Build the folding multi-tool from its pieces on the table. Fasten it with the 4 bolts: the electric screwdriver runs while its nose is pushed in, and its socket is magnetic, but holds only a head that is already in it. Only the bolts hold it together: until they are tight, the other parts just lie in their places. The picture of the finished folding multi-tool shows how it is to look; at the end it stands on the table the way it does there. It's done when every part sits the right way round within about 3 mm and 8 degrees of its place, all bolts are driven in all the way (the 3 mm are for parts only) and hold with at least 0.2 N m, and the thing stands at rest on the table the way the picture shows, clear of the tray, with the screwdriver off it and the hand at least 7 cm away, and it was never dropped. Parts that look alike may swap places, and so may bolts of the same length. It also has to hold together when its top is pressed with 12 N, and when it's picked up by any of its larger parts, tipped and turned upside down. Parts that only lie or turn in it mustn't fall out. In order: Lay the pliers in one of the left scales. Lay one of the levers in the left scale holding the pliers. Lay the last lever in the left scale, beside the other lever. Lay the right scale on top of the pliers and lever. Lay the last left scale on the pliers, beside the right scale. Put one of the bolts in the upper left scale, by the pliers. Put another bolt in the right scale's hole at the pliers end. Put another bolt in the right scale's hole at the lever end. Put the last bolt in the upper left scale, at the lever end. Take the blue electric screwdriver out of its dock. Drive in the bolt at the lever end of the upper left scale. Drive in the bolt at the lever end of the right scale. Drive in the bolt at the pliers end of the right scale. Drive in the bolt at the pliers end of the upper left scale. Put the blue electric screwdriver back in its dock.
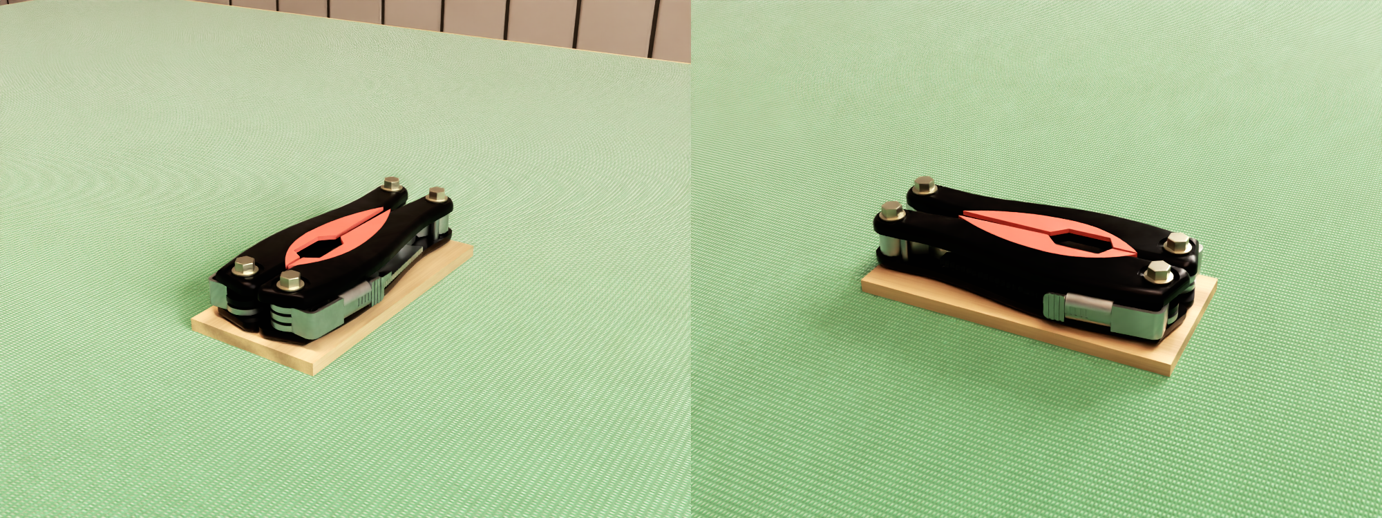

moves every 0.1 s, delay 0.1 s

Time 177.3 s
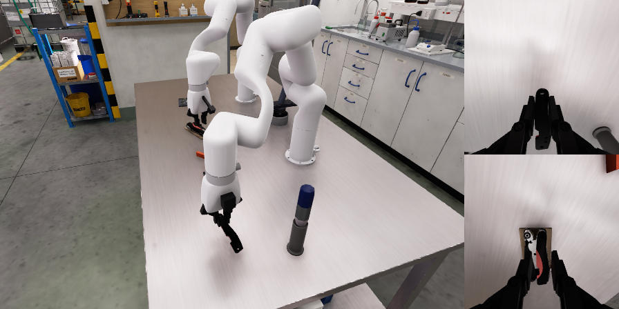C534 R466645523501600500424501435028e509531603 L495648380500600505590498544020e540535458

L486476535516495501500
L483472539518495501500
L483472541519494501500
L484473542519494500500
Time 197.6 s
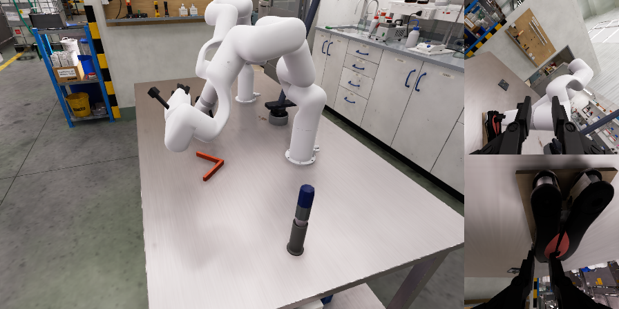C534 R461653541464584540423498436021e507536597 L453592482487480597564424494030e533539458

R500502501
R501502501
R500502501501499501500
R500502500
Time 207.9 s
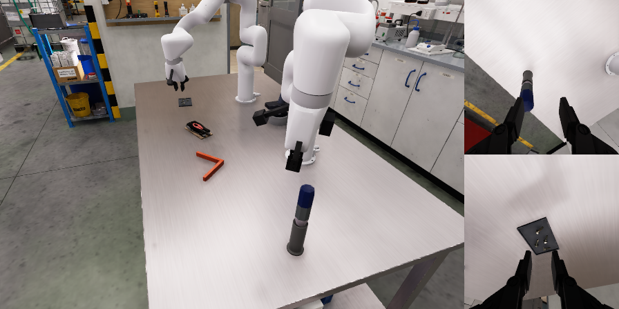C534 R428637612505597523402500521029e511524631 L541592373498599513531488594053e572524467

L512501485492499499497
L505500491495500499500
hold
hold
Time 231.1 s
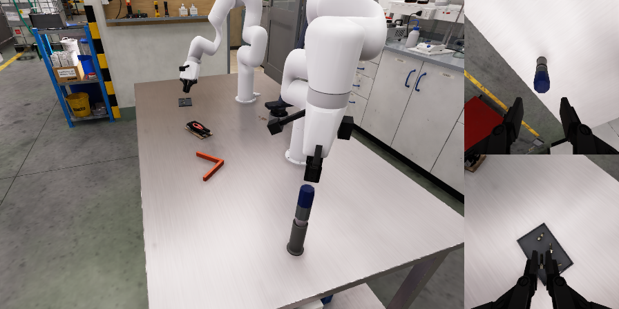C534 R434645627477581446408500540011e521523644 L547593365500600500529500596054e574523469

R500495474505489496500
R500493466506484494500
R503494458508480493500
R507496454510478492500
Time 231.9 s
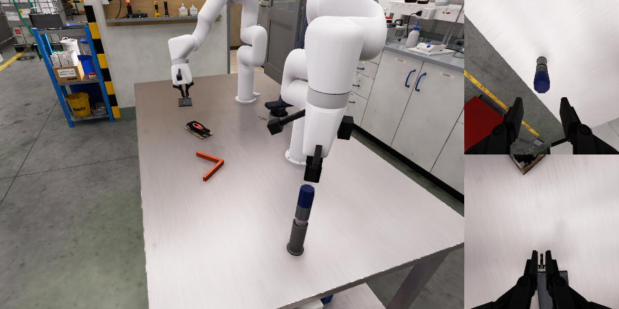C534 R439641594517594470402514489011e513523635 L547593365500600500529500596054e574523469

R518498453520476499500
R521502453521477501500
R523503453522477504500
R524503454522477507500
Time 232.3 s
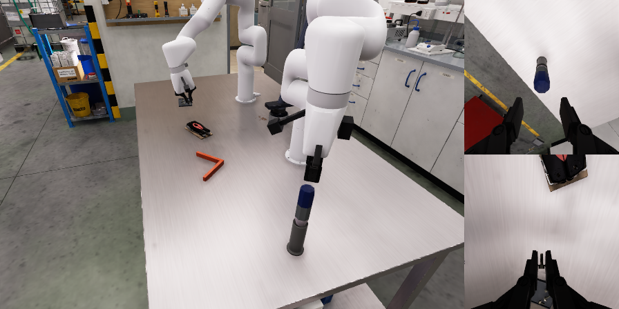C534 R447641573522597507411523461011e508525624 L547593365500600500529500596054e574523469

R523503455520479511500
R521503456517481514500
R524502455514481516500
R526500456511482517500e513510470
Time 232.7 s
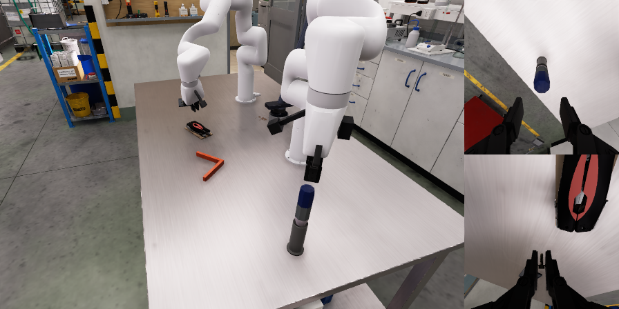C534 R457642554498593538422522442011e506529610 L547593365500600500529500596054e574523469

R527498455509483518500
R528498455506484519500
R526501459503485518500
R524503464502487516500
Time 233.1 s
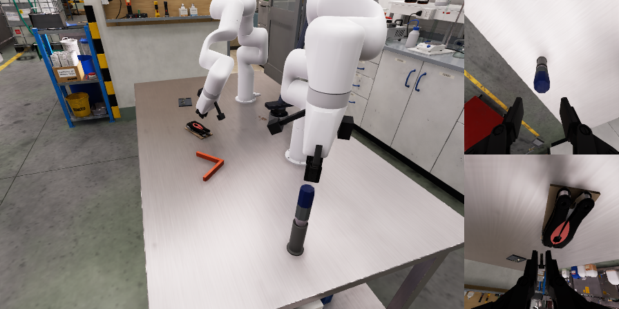C534 R469641535464583543434510426011e512534597 L547593365500600500529500596054e574523469

R521505471501490513500
R517506478499493509500
R508508487499496505500
R503509494500498502500
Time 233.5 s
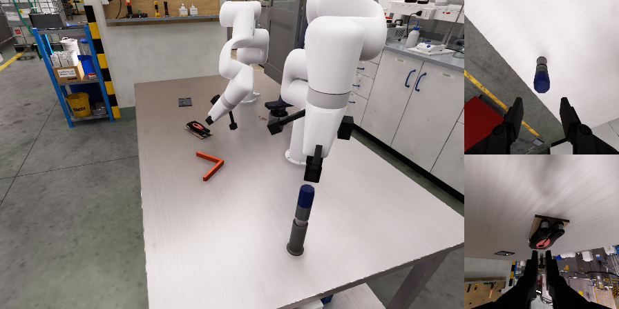C534 R477644523445575538444500417011e518539589 L547593365500600500529500596054e574523469

R501509498
R501506499
hold
hold
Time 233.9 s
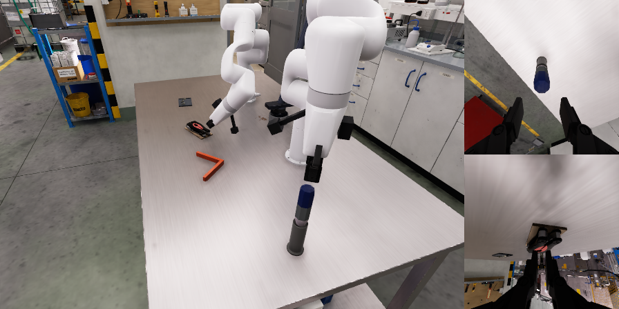C534 R478647522444574537444500417011e518541587 L547593365500600500529500596054e574523469

R499500500
hold
hold
hold
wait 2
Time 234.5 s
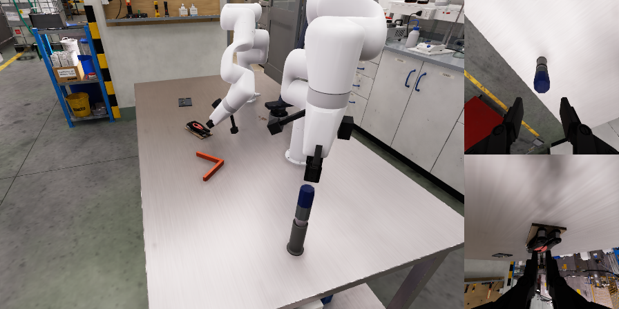C534 R478647522444574537444500417011e518541587 L547593365500600500529500596054e574523469

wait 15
R500502500
R500505500
R500507500
R499506500
R499506500
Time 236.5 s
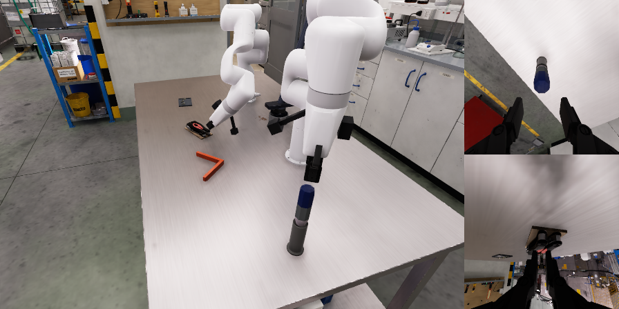C534 R478649522444574537444500417011e518542586 L547593365500600500529500596054e574523469

R499505500
R500504500
R500503499
R500503500
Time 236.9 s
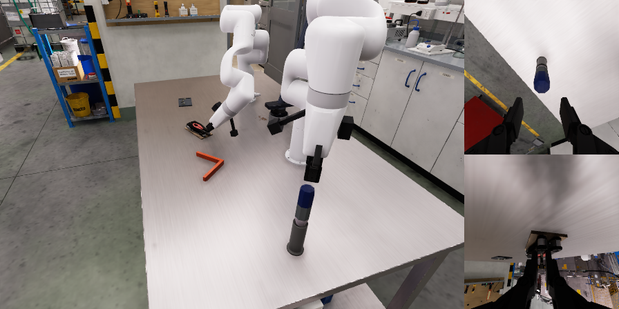C534 R477651522444574537444500417011e518542585 L547593365500600500529500596054e574523469

hold
hold
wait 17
R500501500
R500502500
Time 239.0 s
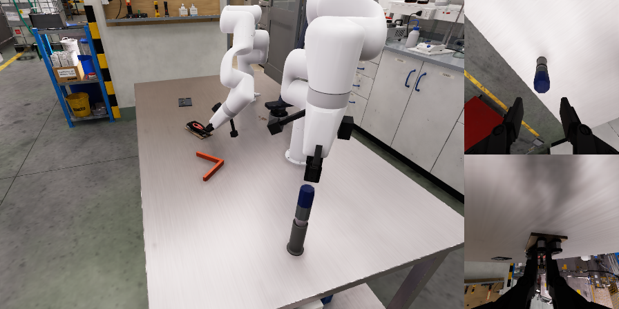C534 R477651522444574537444500417011e518543585 L547593365500600500529500596054e574523469

R501503500
R501502499
hold
R500500501
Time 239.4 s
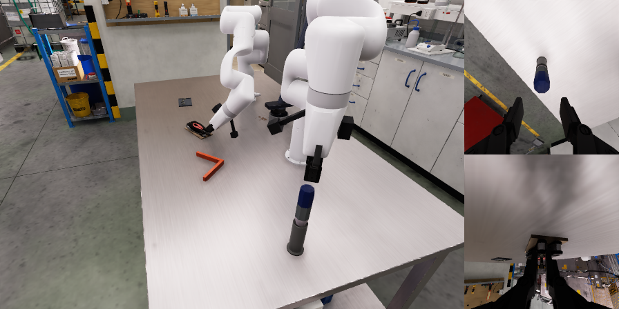C534 R478652522444574537444500417011e518543584 L547593365500600500529500596054e574523469

hold
R499501501
R499501500
R499501499
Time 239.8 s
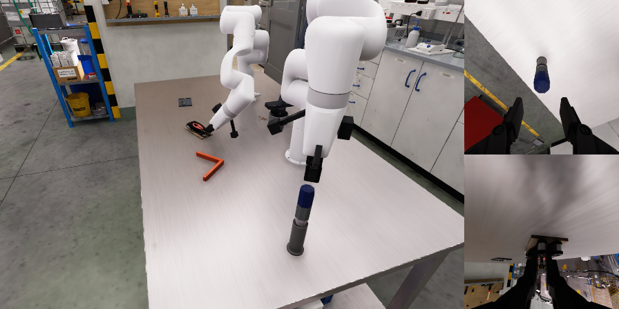C534 R478653522444574537445500417011e518543584 L547593365500600500529500596054e574523469

hold
R500501499
hold
R500501500
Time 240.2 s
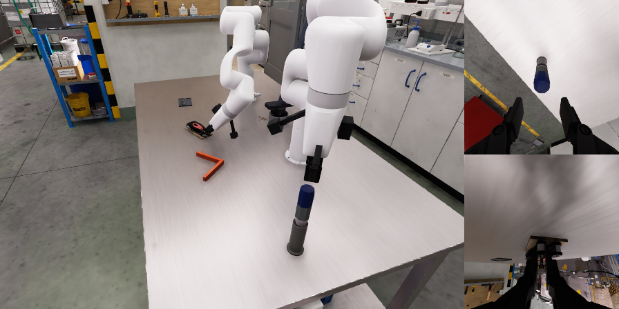C534 R477653522444574537444500417011e518544584 L547593365500600500529500596054e574523469

hold
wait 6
R500501500
hold
R500502500
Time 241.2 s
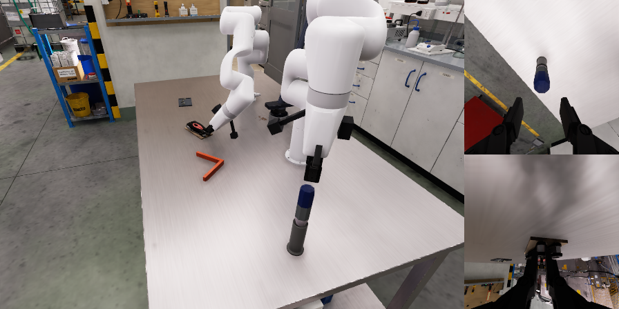C534 R477653522444574537444500417011e518544584 L547593365500600500529500596054e574523469

R500502500
hold
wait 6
R501499500500500500514
R501499500500500500506
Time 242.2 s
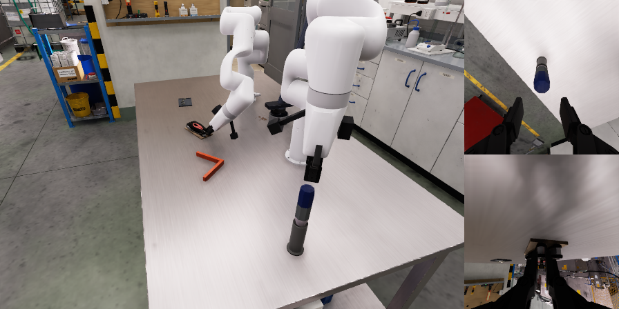C534 R477654522444574537444500417011e518544584 L547593365500600500529500596054e574523469

hold
hold
hold
hold
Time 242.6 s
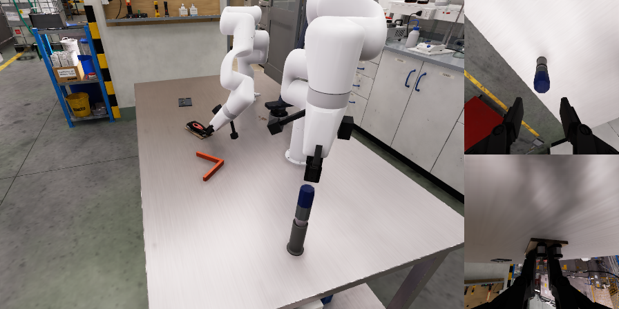C534 R478654522444574537444500417017e518544584 L547593365500600500529500596054e574523469

R500498500
R501496499
R503494497
R504491497
R505488497500500500504
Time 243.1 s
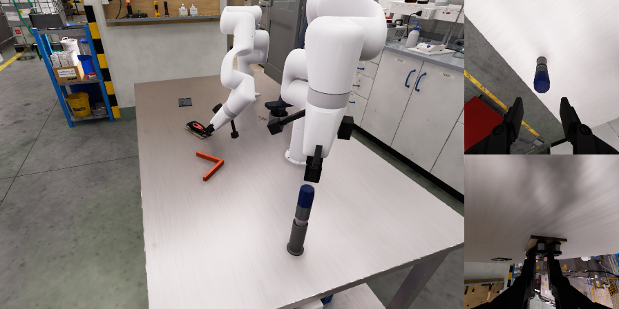C534 R478652521444574537444500417017e518543584 L547593365500600500529500596054e574523469

R506484496
R509482496
R509480495
R507481496
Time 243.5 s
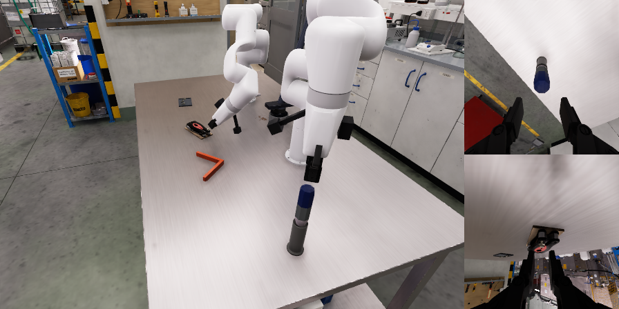C534 R481644520444574537445500417021e519541586 L547593365500600500529500596054e574523469

R504486497
R502489497
R501495499500500500503
hold
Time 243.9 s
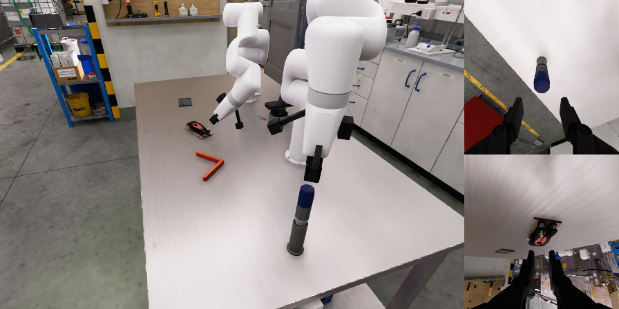C534 R483639518444575537445500417021e520540588 L547593365500600500529500596054e574523469

hold
R500501501500500500496
hold
R500500500
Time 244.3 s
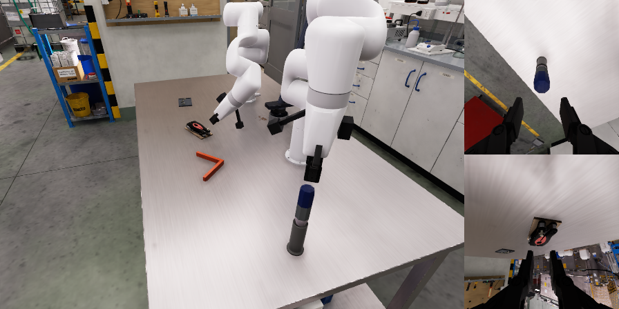C534 R483639519444575537445500417024e520540588 L547593365500600500529500596054e574523469

R500499499500500500505
hold
hold
hold
hold
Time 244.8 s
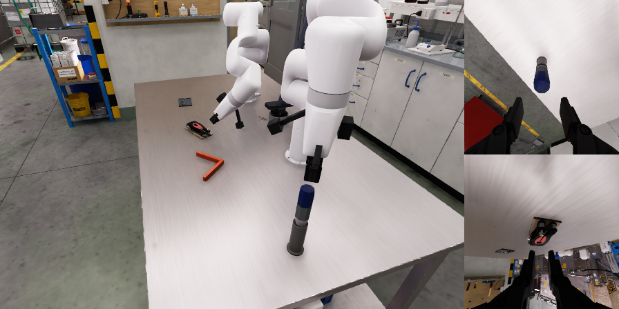C534 R483639518444575537445500417019e520540588 L547593365500600500529500596054e574523469

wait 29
R497500502501498500500
R493500506503495498500
R486499511507490495500
R479496516511484492500
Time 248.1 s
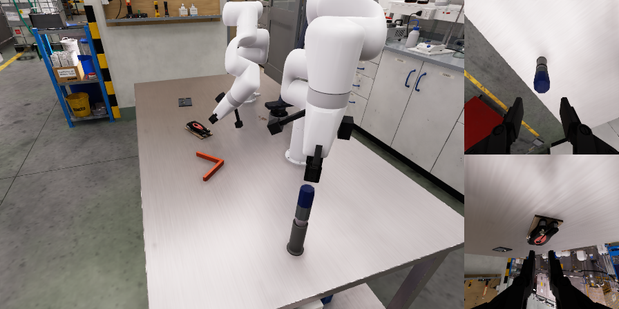C534 R481639520444574536449504414019e520539589 L547593365500600500529500596054e574523469

R473496522514477490500
R466496527517472487500
R462497531520469486500
R461498532521467486500
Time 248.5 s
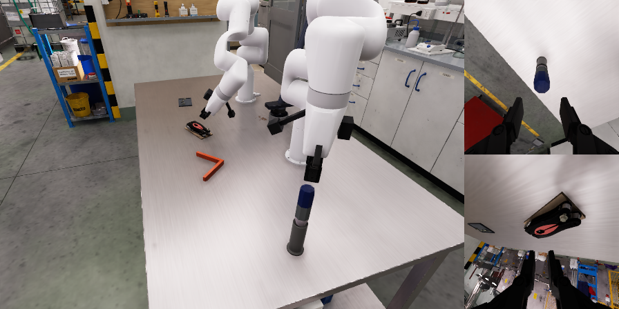C534 R468637531444576533486531406019e516534597 L547593365500600500529500596054e574523469

R463500535521466486500
R465500540521467487500
R469502544521466487500
R473503544521467488500
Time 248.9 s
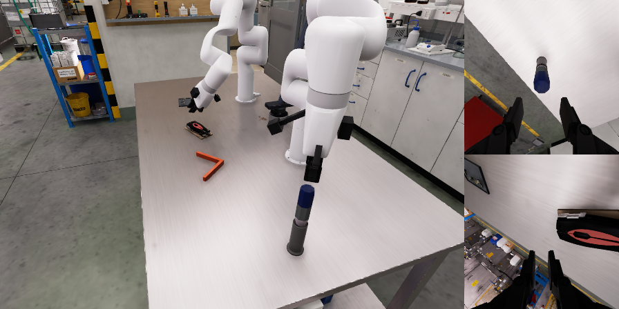C534 R452637547443577529540556428019e513528609 L547593365500600500529500596054e574523469

R476503545520467489500
R479503546520467489500
R479503546520468489500
R478503547521467490500
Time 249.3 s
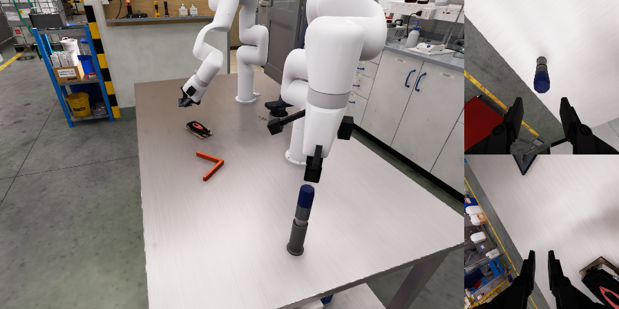C534 R442638566443579524575562476019e514524622 L547593365500600500529500596054e574523469

R480503544519469491500
R484504542518471492500
R487505542517473493500
R489507545517473493500
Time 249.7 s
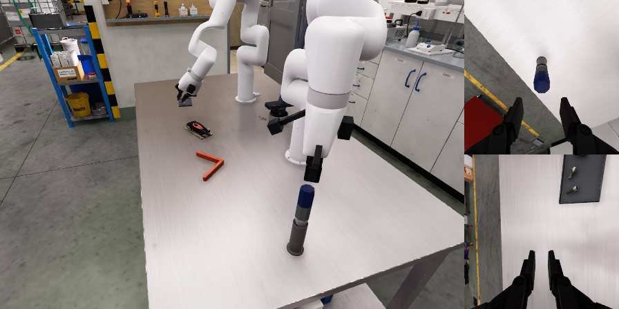C534 R434640585443579521581550530019e517523631 L547593365500600500529500596054e574523469

R492508549517472493500
R496508550517472493500
R498507548516473494500e507501518
R497508551516473495500
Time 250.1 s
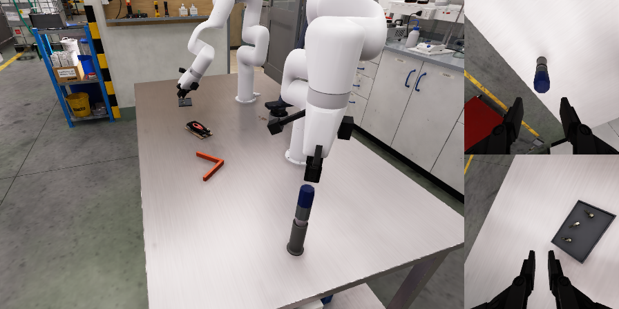C534 R431643606443580517563529572019e520523639 L547593365500600500529500596054e574523469

R497510546515475495500
R496510543514477496500
R496511535512481497500
R498514528509487497500
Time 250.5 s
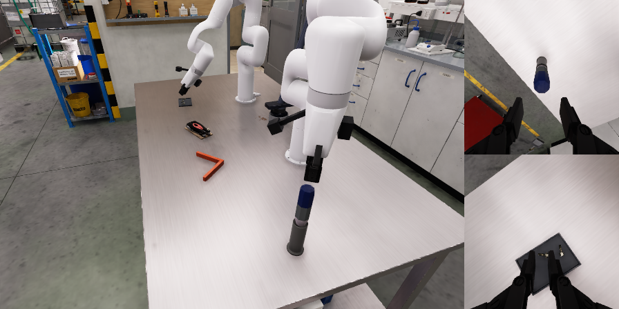C534 R429648627442581513530506595019e518523641 L547593365500600500529500596054e574523469

R499514517506492498500
R498513509
R499511503
R500508501
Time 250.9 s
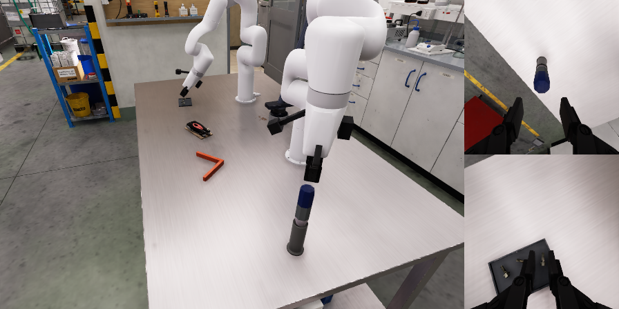C534 R429653632443581513523501597019e512523638 L547593365500600500529500596054e574523469

R500504500
hold
hold
hold
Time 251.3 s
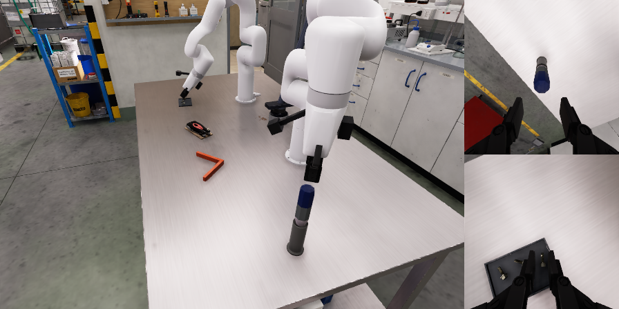C534 R429655632443581513523500597019e509524635 L547593365500600500529500596054e574523469

hold
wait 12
R500500500500499500497
R500502501500499500507
R499505502
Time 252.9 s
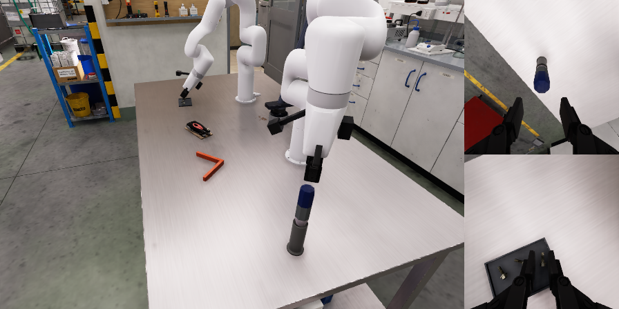C534 R429655632443581513522500597019e509524635 L547593365500600500529500596054e574523469

R499506501
R500506501
R500505500
R500504500
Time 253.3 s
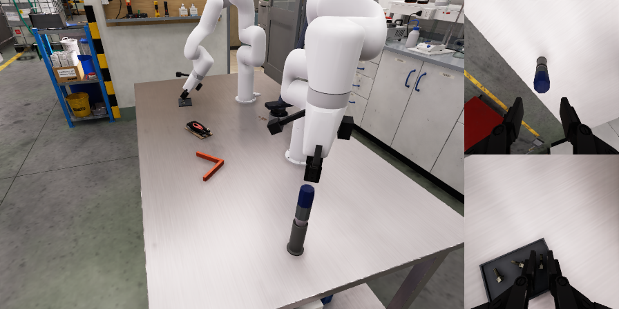C534 R429657633443581513522500597016e507524633 L547593365500600500529500596054e574523469

R499502500500499500500
hold
hold
hold
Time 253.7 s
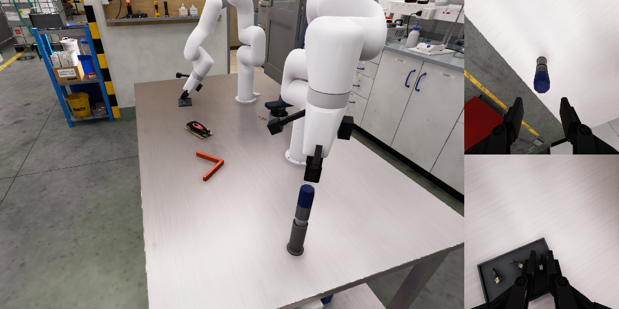C534 R429658633443581512521500598016e505525632 L547593365500600500529500596054e574523469

hold
hold
R500500500500500500484
hold
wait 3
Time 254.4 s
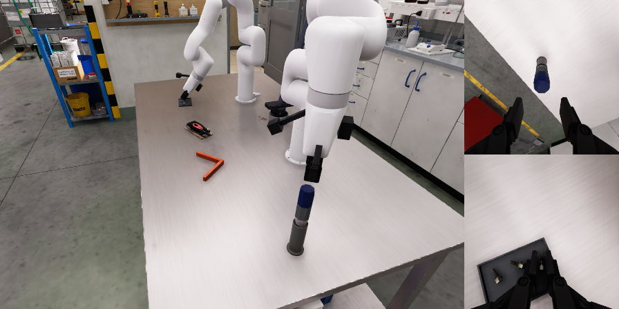C534 R429658633443581512521500598011e505525632 L547593365500600500529500596054e574523469

hold
hold
R500501500
hold
hold
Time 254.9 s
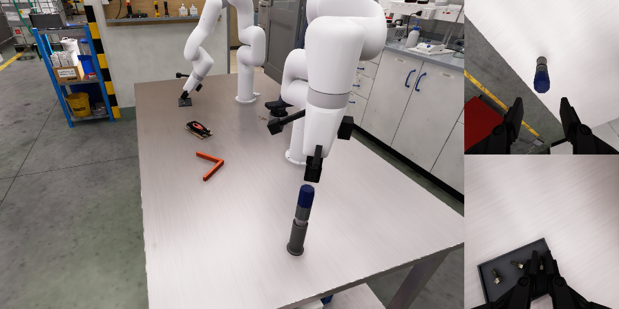C534 R429658633443581512521500598011e505525632 L547593365500600500529500596054e574523469

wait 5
Re500500504
hold
R501500500
R501498500
